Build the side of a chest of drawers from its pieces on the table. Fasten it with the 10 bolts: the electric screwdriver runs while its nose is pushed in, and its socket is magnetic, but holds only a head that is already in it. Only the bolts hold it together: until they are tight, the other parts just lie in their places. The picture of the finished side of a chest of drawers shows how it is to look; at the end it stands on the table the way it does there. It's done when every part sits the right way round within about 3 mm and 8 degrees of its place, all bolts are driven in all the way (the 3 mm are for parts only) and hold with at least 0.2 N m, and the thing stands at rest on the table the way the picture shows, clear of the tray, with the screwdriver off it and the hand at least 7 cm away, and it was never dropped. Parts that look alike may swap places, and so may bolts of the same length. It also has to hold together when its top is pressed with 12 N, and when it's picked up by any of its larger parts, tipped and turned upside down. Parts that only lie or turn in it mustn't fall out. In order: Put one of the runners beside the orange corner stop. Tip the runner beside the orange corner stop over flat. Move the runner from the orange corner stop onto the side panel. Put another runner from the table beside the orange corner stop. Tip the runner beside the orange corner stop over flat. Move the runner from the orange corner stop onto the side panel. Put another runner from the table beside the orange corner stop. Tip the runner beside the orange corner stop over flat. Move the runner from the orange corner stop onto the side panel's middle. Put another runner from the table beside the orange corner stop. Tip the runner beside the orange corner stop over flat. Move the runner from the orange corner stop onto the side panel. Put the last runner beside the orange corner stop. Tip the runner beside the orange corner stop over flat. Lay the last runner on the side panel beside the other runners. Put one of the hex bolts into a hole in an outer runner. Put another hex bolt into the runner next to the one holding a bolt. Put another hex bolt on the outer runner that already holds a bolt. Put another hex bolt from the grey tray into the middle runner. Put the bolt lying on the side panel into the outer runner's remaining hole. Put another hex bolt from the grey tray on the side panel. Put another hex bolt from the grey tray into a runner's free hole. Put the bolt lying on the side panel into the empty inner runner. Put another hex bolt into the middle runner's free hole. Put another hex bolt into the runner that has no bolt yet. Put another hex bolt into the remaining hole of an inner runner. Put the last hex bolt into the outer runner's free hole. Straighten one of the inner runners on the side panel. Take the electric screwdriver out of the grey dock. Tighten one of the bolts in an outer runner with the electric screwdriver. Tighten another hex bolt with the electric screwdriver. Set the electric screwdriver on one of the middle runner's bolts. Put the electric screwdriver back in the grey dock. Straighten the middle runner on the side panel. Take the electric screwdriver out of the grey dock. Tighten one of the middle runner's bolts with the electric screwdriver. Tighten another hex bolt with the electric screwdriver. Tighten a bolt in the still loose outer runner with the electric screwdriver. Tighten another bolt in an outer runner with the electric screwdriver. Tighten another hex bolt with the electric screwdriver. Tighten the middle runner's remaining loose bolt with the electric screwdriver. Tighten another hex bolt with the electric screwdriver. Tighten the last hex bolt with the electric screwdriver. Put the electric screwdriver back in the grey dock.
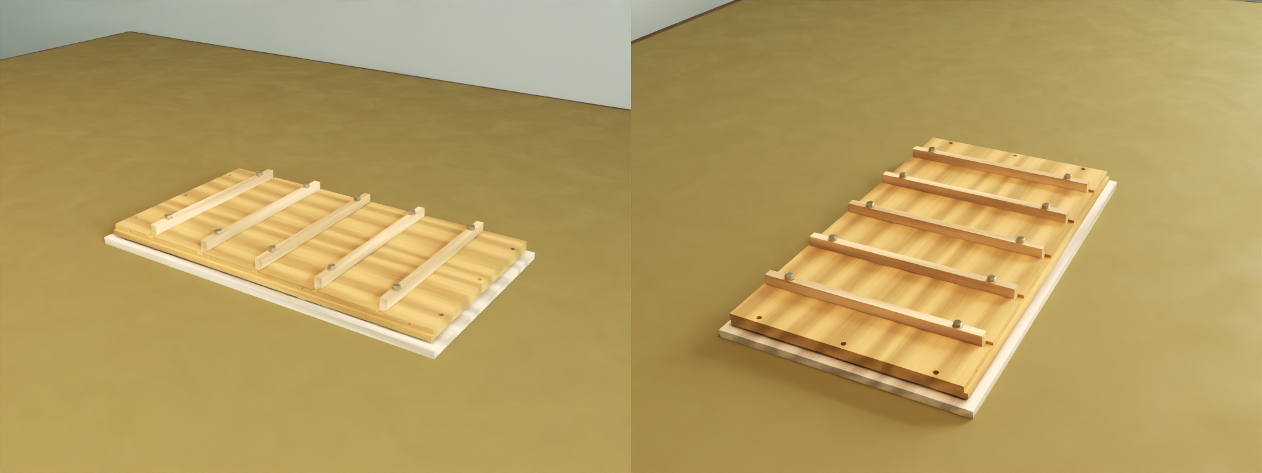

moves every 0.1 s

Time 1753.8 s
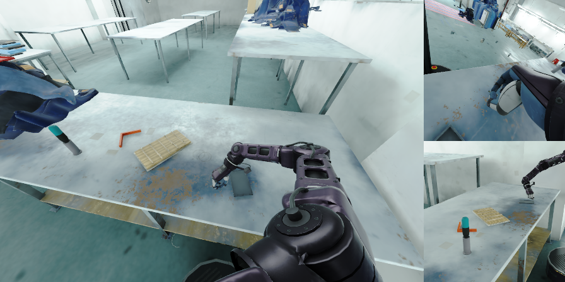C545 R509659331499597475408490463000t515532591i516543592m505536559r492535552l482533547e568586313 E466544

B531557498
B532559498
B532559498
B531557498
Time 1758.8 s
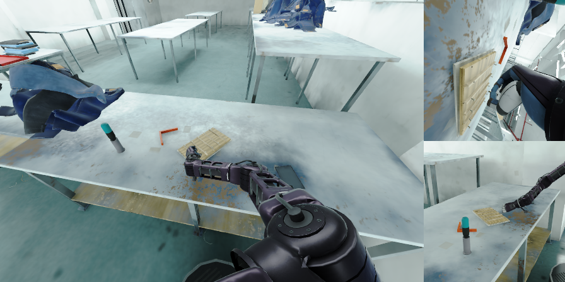C545 R481657384553548570418508557000t515532590i516543591m506536560r492534554l482533548e533608313 E466544

R496506506506504498500
R498505503
hold
hold
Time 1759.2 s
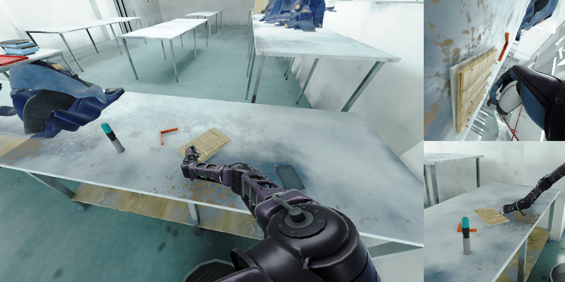C545 R480659386556543571420506560000t515532590i516543591m506536560r492534554l482533548e528609312 E466544

hold
hold
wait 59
R500499498500500501500
R502498497497500503500
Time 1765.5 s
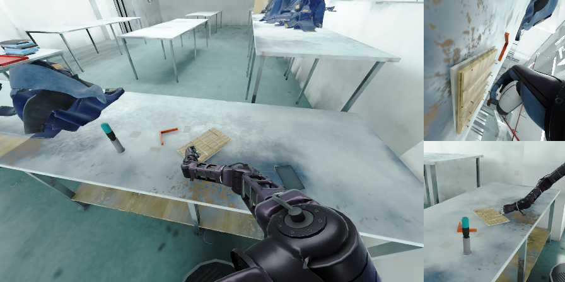C545 R480659385556544570420505560000t515532590i516543591m506536560r492534554l482533548e528609312 E466544

R504498496493500505500
R506498495489500508500r500501499
R508498494486500511500
R508498494485500512500m500500499
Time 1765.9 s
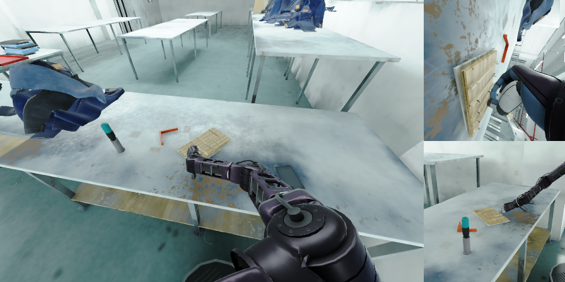C545 R482659384550559563420505559000t515532590i516543591m506536560r492534553l482533548e535607313 E466544

R508497494486501511500e521490507
R507498493486501511500
R507498493486500511500
R507499493485500511500
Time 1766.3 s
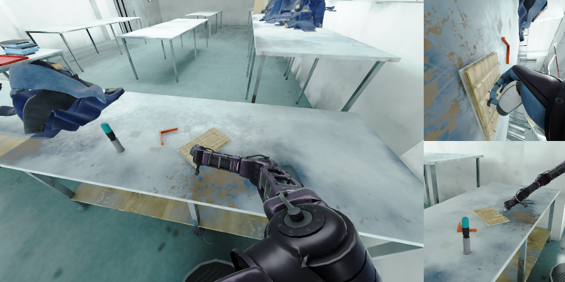C545 R485659380538580546419504558000t515532590i516543591m506536559r492534553l482533548e543604315 E466544

R508499493485500511500
R508499493485500512500
R509500493486500512500
R509500494486501511500
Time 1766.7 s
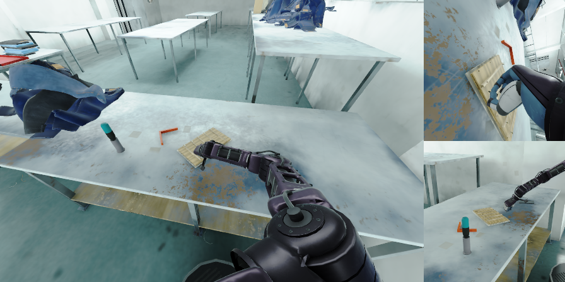C545 R488660377523593528418503558000t515533590i516542591m506536559r492534553l482533548e550600316 E466544

R508500495485501511500
R507500495485500512500
R507501494485500512500
R509501494485500511500
